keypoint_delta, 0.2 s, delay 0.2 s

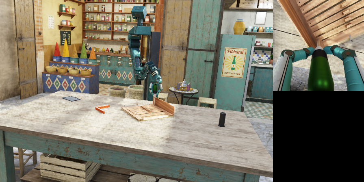R 183 473 1931, -1 100 0, -88 -1 47, 25, tips 0 -19 151, 19 11 151, -18 11 151. Base. Camera 605, 1 23 97, 100 -5 0

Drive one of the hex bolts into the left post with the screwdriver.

R501505500486500509512500495t502524486i466479475m535490478
